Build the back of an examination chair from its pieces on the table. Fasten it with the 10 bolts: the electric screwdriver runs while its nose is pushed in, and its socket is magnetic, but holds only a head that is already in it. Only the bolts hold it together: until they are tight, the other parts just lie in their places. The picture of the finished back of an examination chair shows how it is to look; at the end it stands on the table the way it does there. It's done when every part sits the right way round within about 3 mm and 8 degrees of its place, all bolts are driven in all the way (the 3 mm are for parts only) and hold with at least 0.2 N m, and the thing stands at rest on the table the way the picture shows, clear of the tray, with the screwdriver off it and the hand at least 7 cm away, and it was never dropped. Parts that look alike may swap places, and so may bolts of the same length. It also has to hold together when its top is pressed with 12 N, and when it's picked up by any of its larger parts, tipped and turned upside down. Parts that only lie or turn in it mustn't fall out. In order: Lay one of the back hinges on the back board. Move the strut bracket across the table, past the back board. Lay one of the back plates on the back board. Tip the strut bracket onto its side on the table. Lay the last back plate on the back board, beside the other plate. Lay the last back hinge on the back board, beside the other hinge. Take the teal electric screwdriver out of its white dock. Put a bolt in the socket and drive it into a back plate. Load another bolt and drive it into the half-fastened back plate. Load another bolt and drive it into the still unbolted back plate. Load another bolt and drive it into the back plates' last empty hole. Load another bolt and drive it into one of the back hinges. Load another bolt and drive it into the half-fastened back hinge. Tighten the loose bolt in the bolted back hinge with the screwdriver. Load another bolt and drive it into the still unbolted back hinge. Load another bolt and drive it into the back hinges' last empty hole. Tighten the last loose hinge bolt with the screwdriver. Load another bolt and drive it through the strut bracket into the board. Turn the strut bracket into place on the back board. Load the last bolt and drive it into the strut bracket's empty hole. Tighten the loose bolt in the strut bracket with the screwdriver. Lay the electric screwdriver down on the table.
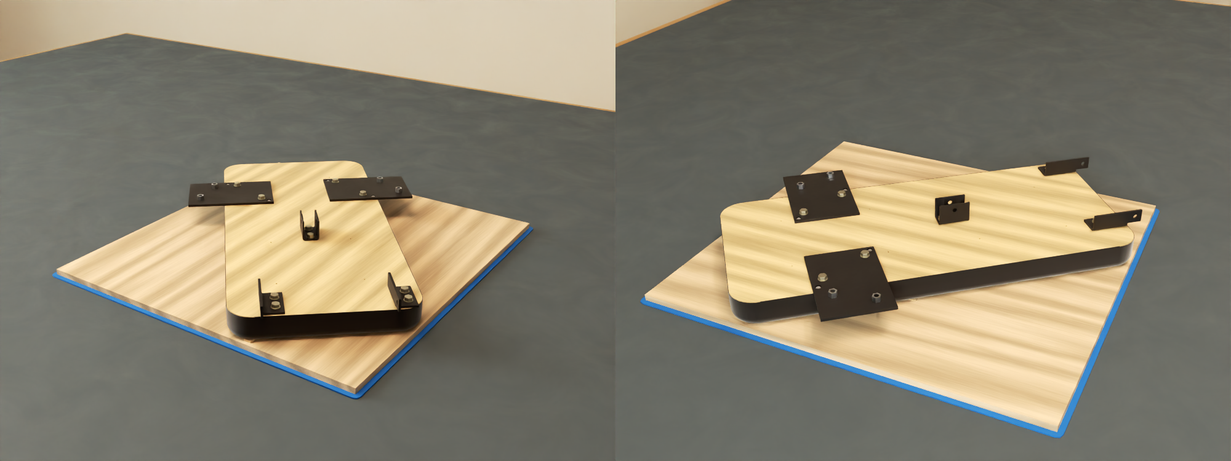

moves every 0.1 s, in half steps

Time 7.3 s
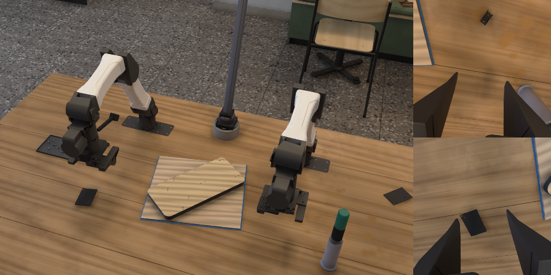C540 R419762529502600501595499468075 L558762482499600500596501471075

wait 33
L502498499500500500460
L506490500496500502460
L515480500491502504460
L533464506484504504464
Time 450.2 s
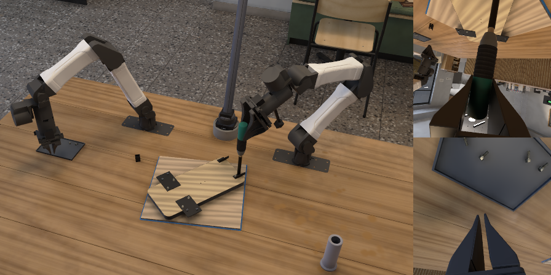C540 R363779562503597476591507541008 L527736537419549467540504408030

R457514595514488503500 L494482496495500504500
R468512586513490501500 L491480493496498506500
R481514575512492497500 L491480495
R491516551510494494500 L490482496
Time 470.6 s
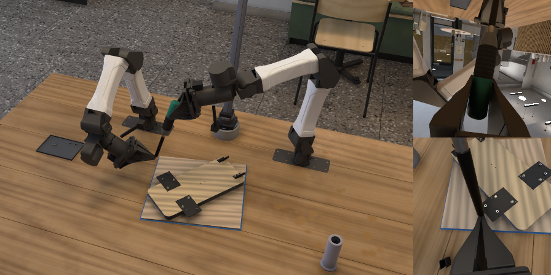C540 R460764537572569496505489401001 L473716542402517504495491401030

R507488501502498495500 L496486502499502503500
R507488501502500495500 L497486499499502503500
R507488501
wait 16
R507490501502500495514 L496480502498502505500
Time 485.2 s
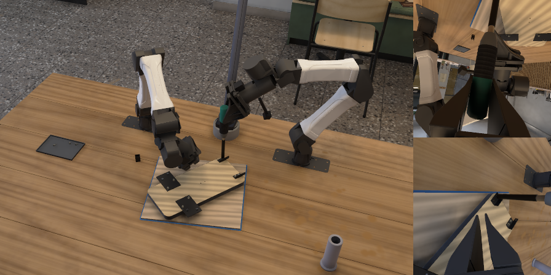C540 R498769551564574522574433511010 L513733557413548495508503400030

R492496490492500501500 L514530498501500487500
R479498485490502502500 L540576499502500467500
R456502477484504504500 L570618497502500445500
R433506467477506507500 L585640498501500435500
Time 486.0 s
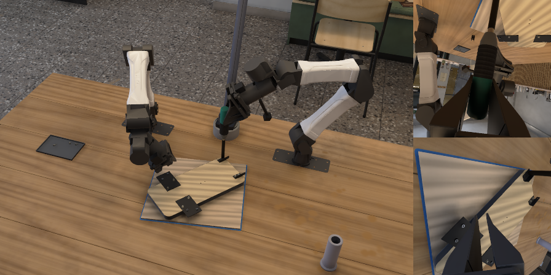C540 R473772540556583500581445519014 L514735558414550497507505400030

R390508474476508521500
R388506479479508522500
R383504483480508521500 L587632497
R383506494483508522500 L587632497498498436500
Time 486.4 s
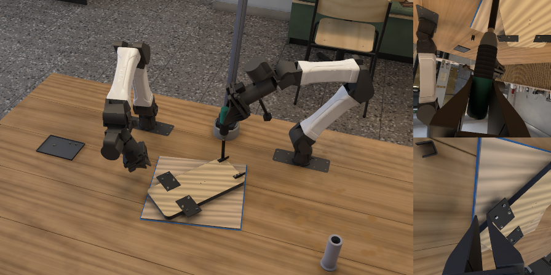C540 R451774537544589487589458520014 L514736558413550497506505400030

R385508504486508523500 L585632498
R386510512488508524500
R383508520491506525500
R382506529493506526500 L575614493498498442500
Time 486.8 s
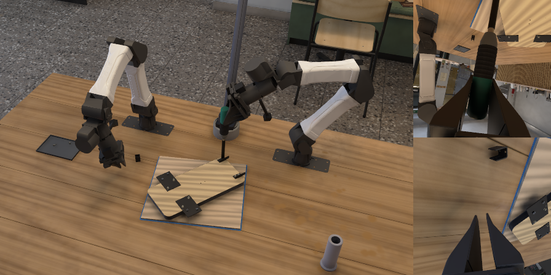C540 R428776539530593480595474518014 L514735558413550497506504400030

R388506537495506526500 L551578492498498462500
R389506545499506524500 L529540492496498480500
R392508553503506523500 L505504491497498497500
R392510559505506522500 L493486492498498505500
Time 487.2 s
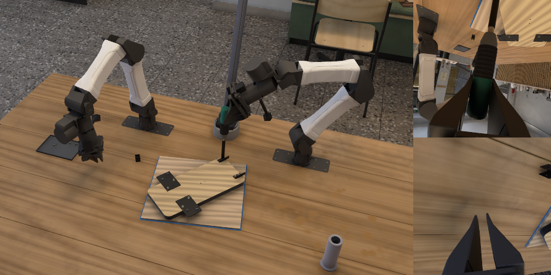C540 R407778548515597480598488513014 L514734557412547495507503400030

R400516567508504520500 L491484493498498505500
R404516572511504517500 L491484495
R414514574515504516500
R422516579516504513500
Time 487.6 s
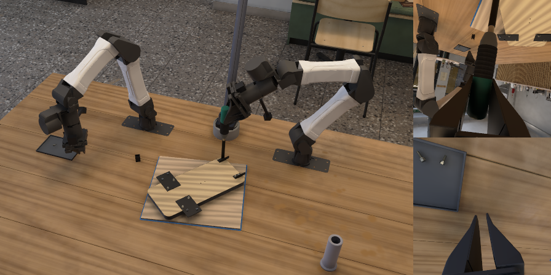C540 R389780562502599487599499510014 L514733557412547495507503400030

R428516583517504510500
R436514587518504508500
R447514582517504506500
R461514568515502505500
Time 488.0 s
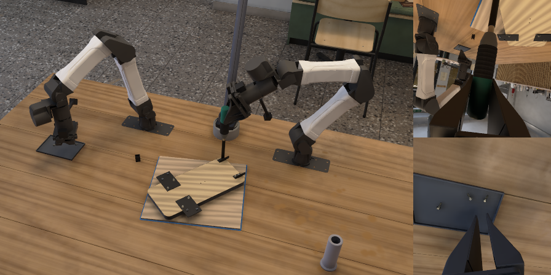C540 R376781577496600496600504508014 L514733557412547495507503400030

R475518549
R487526531506500500500
R496532517
R499534509
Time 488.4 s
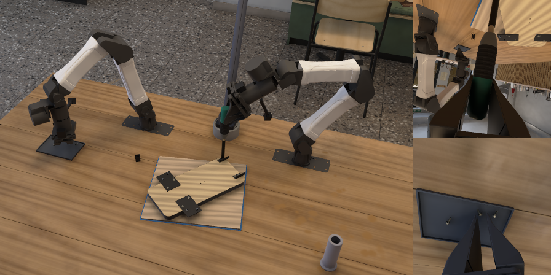C540 R374785581496600499600504508014 L514733557412547495507503400030

R498526505504500500500
R498520505
hold
hold
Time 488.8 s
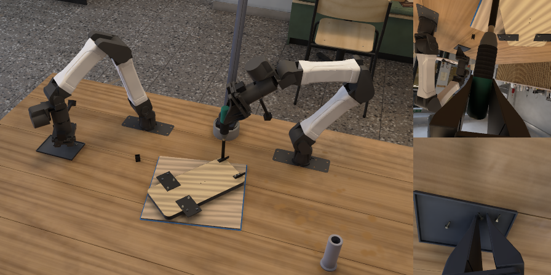C540 R374786581495600499600505508014 L514733557412547495507503400030

hold
hold
hold
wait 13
R500510506504500498492 L491486495
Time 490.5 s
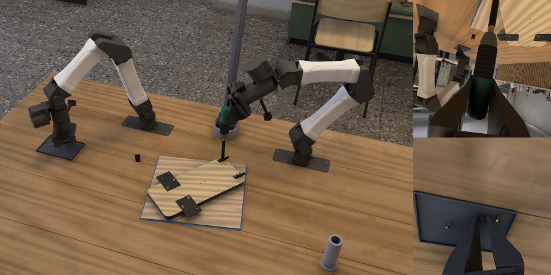C540 R374786581495600499600505508014 L514733557412547495507503400030

L490476496497500510500
L488462496499500513500
L486442497500500515500
L485422500500502515500
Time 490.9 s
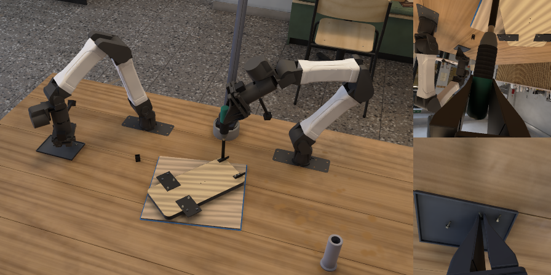C540 R374786581495600499600505508006 L513732557412548496507503400030

R502506506504502498497 L472402496498498522500
R502502506 L455396486497492529500
R496498502 L434404475498484533500
R488494496502502499506 L414408468500480537500
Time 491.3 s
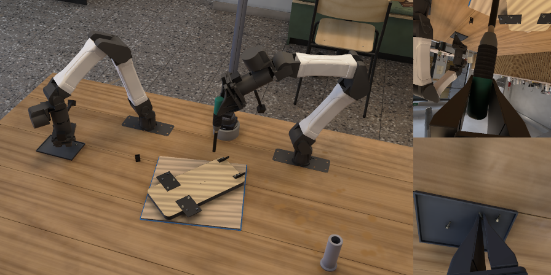C540 R374786581496600500600504507006 L506722554410541489513503401030

R480494493 L400404461500476541500
R478500489502500504500 L394394461501474545500
R487508495 L394390461502472547500
R496510502502502499515 L396390462503474549500
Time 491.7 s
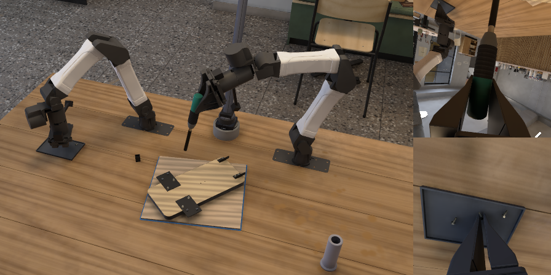C540 R371786580494600499600506507017 L488713546407527474529507405030

R498508501502502499508 L408398466502476547500
L422408473502480542500
R496506502 L443420482502486536500
L463428489502492532500
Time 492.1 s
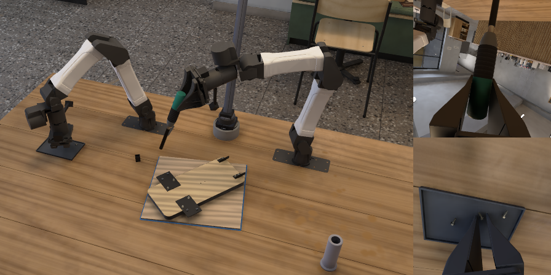C540 R371786580495600499600505507014 L476708541408517464539512409030

L479432496
L487432499500496526500
hold
hold
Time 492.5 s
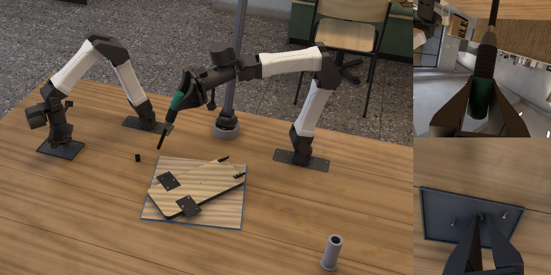C540 R371786580495600499600505507014 L475708541409516462540513409030

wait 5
R497494499
R496472500499500503500
R494458500500502504500
R496456500498504505500
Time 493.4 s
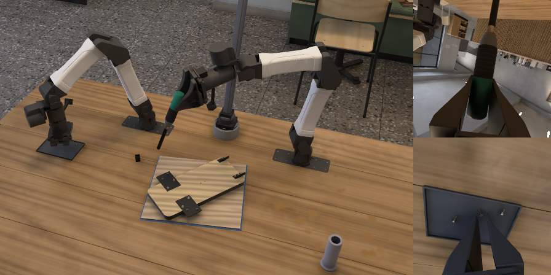C540 R372783580496600500600504507014 L475708541409516462540513409030

R498464505499518507495
R507472512499536507500
R514476518497558508500
R519476520494580511500
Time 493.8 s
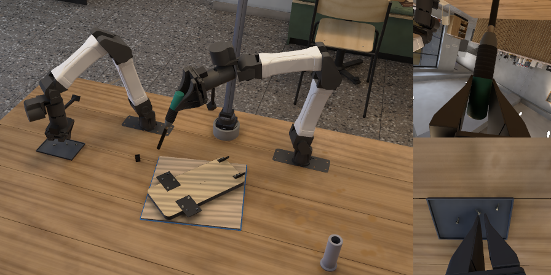C540 R373779582492600500597508478008 L475708541409516462540513409030

R525478520495592513500
R526484517494598511500
R522488511492600512500
R513490505492600512500
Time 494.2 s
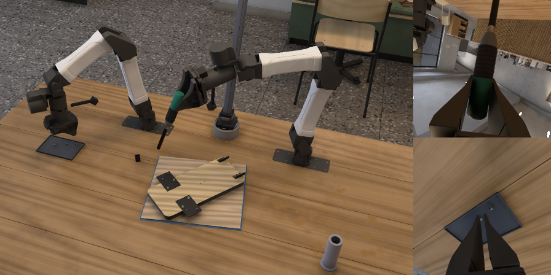C540 R378777584486599502562510422008 L475708541409516462540513409030

R509492501492602512500
R504496498491602510500
R499500498491600510500
R493506499493600509500
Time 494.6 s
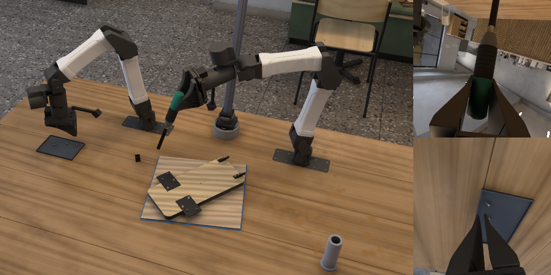C540 R379777583484599507497506400008 L475708541409516462540513409030

R488512498495600509500
R480514499495598509500
R473518502495598509500
R465520505495598509500
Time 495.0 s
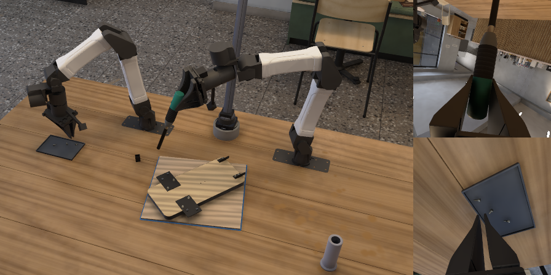C540 R374778582484598512435499424008 L475708541409516462540513409030

R464522508497592508500
R465518510499578507500
R470514510499558507500
R477508507500536504500
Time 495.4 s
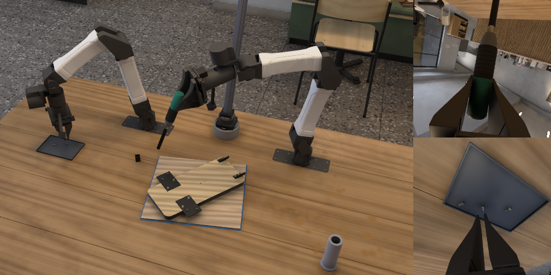C540 R370781583488598516407494463008 L475708541409516462540513409030

R484504504502518504500
R489502505
hold
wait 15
R495508504502502499500
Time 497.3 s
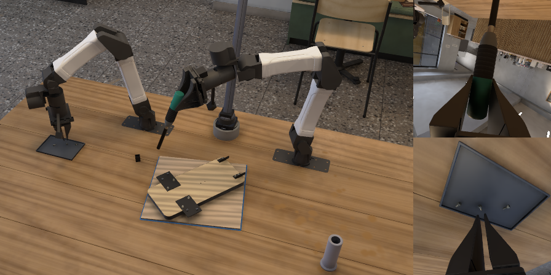C540 R369781583488598517406494467008 L475708541409516462540513409030

R500516504502504499500
R502524504499504498500
R503532503498506496500
R503532503498506496500
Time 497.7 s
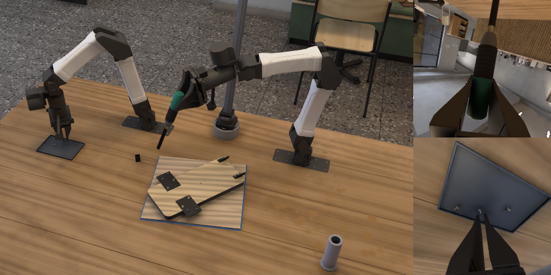C540 R369784583488598516405494469008 L475708541409516462540513409030

R503526501
R503518501
hold
hold
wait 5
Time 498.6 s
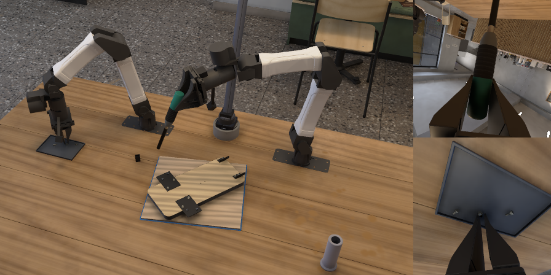C540 R369786583489598517405494470008 L475708541409516462540513409030

hold
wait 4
R502512499498502496492
hold
R503512501
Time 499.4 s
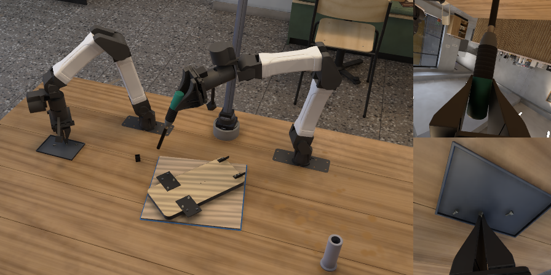C540 R369786583489598516405494470001 L475708541409516462540513409030

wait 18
R501500497497502499500
R499476492496500502500 L488438498499500524500
R502458480494498502500 L488446496500500522500
R507450465488494503500 L487462499499500520500
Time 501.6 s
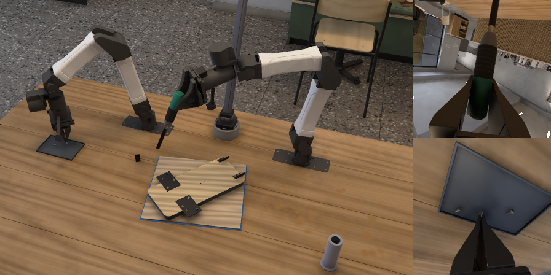C540 R370784582490598516405496469001 L475708541409516463539513409030

R520458442480488504500 L485474500499500520500
R537476422475482502500 L484478498
R556490410471478497500 L483478496
R571498409469476493500 L483476496
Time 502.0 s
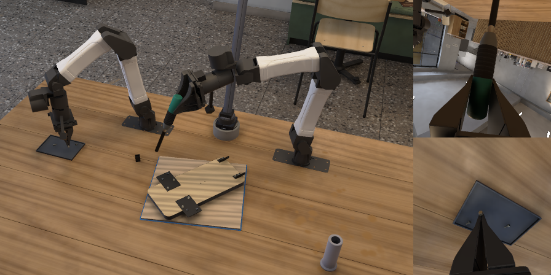C540 R376779569490599501409491460001 L474711541409515463539513409030

R576494411467476492500 L486472497
R579490412467474492500 L488466496499500518500
R582488415468474491500
R588486423468474491500 L488456498
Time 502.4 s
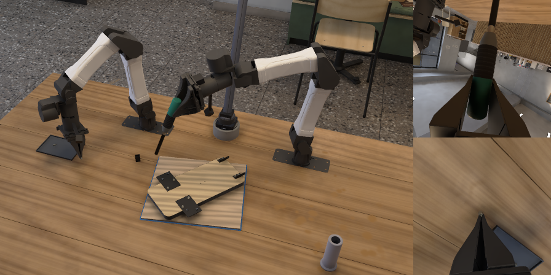C540 R392779552499598479416487447001 L473714541409516463539513409030

R593482432469474489500
R598478438471474486500
R600476444470474484500
R604474453470472484500
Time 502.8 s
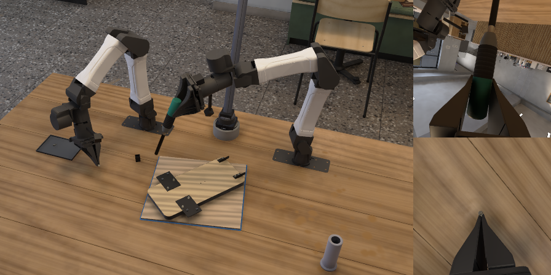C540 R411776540513592462426484435001 L473714541409516463539513409030

R605472461471472482500
R606470468473472481500
R606470479475470480500
R608468490475470480500
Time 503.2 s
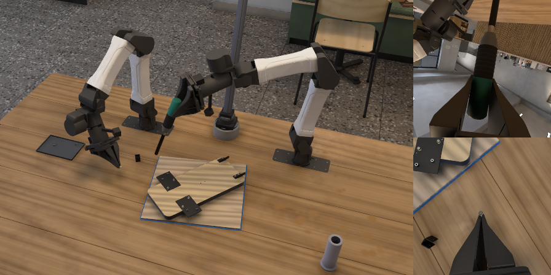C540 R431771534533581452437481424001 L473714541409516463539513409030

R607466502476470478500
R605466509478470477500
R593468512480472478500
R578472516482476482500
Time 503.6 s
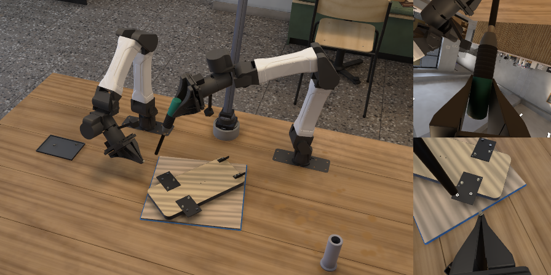C540 R451765535554568451450479416001 L473714541409516463539513409030

R557478518486482486500
R536486514492488490500
R520492507495492493500
hold
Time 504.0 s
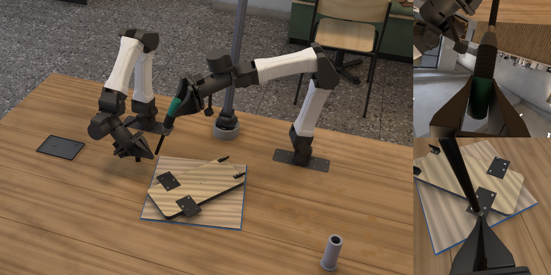C540 R458763537563562452456477413001 L473714541409516463539513409030

hold
hold
R505498502497498499500
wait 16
R505500502
R508500503494494502500 L488456498499500518500
R510500504495492504500
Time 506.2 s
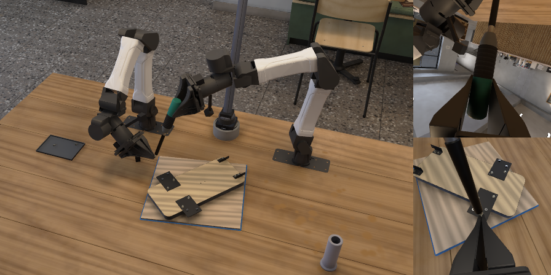C540 R459763537563561453458476413001 L473714541409517463539512409030

L488458498
R503500503498496501500 L488456498499500518500
L488458496
R504496500497498499500 L488468498499500513500
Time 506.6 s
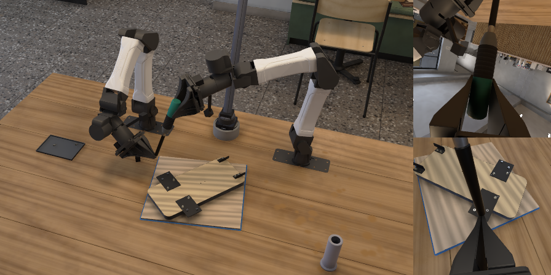C540 R460763538563561453460474412001 L473715541409517463540512409030

R508486499496496495500 L491486499500500506500
R508480499493496492500 L493500499500500500500
R508480499 L495502498
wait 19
R506482498 L493498499
R501486497495500493500 L493490499500500504500
R498490496498502494500 L492480497499500509500
R497494497498502496500 L490470497500500511500
R498492496498502496500 L489472500
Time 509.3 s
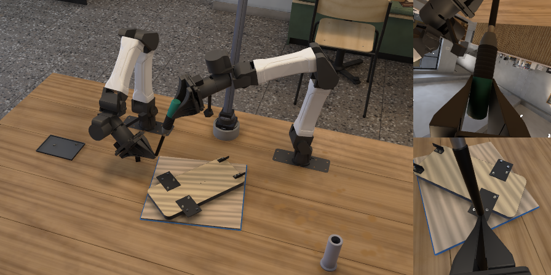C540 R459763537563561452458475413001 L473715541409518463540512409030

R500488496496500495500 L491482499499500507500
R503482497495498493500 L493492499500500504500
R505476496493498492500 L496502500500500500500
R509464496488496487500 L498528501501502491500
R516446496482492482500 L506570498501502476500
R519436494480488478500 L512590502502504467500
R519436494482484477500 L515586500500508468500
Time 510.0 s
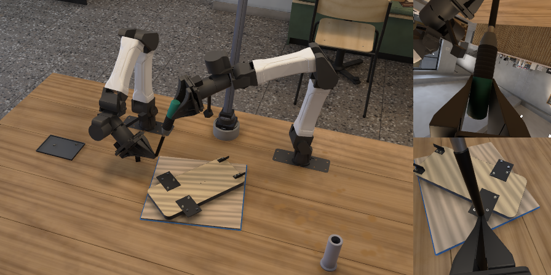C540 R460762538564561454459476412001 L472717541409519464539512409030

R519440492486478477500 L517582500496516469500
R520444490492470480500 L519582499492526471500
R522448491499464481500 L519582499490534470500
R523448493503460481500 L520582501488538470500
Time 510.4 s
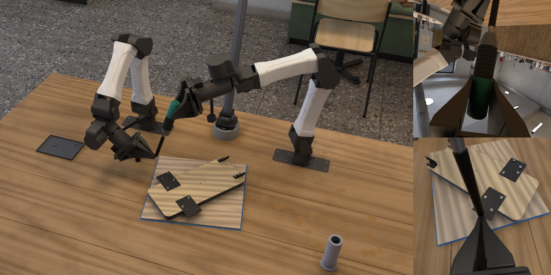C540 R460763538570565471476483405001 L472716541404517479522504402030

R526448494506460478500 L518584501489538468500
R526450496508464477500 L515588500491538467500
R527450498509470479500 L512588497495532465500
R527448498507480480500 L512588497497522467500
